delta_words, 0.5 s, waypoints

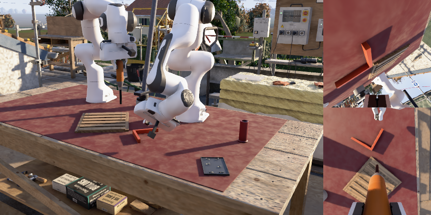R -198 243 1536, 4 100 -4, -69 0 -73, 34. L -62 478 1398, -59 57 57, -79 -56 -26, 2. Camera 1341, 0 28 96, 100 -1 0

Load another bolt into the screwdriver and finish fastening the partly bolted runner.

R up 2 ccw 1 close 10 L left 80 up 20 away 80 tipaway 31 ccw 13 tipright 6 close 2
